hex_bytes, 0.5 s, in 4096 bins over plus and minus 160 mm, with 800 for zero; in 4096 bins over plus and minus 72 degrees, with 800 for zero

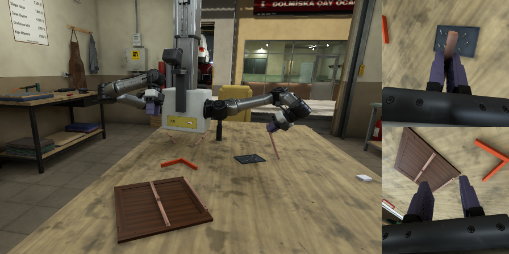R -177 199 1026, -5 93 -36, 35 36 87, 40. L 417 284 1095, -58 69 43, 81 50 29, 8. Base. Camera 1235, 1 25 97, 100 -2 0

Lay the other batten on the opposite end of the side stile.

60280279D8817F85F992A5FA3A8B0E8B0869AE5EEA800800800
